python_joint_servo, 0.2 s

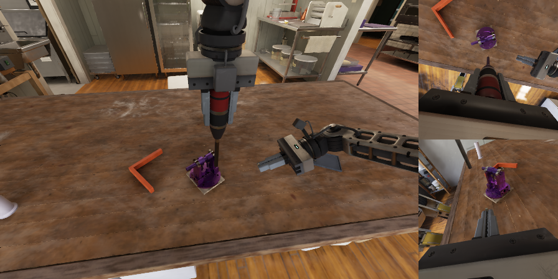R joints 65 65 -88 87 -28 61 -97, 433 -211 83, 0 90 -43, 100 -3 -7, 2. L joints 128 -2 -111 77 -48 81 69, 412 -67 281, 1 0 -100, 1 -100 0, 37. Torso joints 349. Base. Camera 124 -11 471, 75 -10 -65, -13 -99 0
right.servo_j([1.136, 1.139, -1.543, 1.510, -0.487, 1.063, -1.699])
right.gripper.move(0.002)
left.servo_j([2.232, -0.036, -1.933, 1.338, -0.843, 1.416, 1.196])
left.gripper.move(0.037)
torso.move(0.349)
base.move(0.000, 0.000, 0.000)

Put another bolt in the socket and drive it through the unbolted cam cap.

right.servo_j([1.034, 1.078, -1.512, 1.541, -0.267, 1.016, -1.886])
right.gripper.move(0.000)
left.servo_j([2.237, -0.036, -1.928, 1.330, -0.838, 1.426, 1.193])
left.gripper.move(0.000)
torso.move(0.346)
